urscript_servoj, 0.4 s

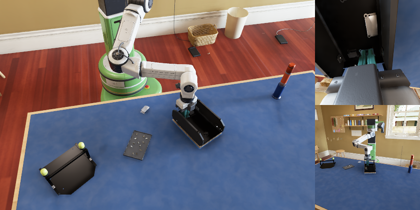R joints 51 72 -98 105 70 -87 49, 847 -31 806, 0 0 -100, 11 -99 0, 7. Torso joints 381. Base. Camera 1489 -558 1819, -57 33 -75, 49 87 0
servoj([0.8836, 1.2484, -1.7138, 1.8288, 1.2217, -1.5199, 0.8635])
rq_move(237)
set_torso([0.381])
set_base([0.000, 0.000, 0.0000])

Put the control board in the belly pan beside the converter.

servoj([0.8917, 1.2362, -1.7228, 1.8310, 1.1999, -1.5071, 0.8701])
rq_move(254)
